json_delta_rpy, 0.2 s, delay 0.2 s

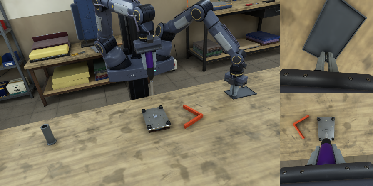R 547 -45 320, 1 0 -100, 0 -100 0, 32. L 496 446 20, -1 0 -100, 92 39 -1, 8. Base. Camera 1398 -246 688, -85 14 -50, 23 97 -12

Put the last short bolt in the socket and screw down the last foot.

{"right": {"grip": 0.00}, "left": {"position": {"x": -0.4, "y": 2.5, "z": -0.2}, "grip": 0.21}}
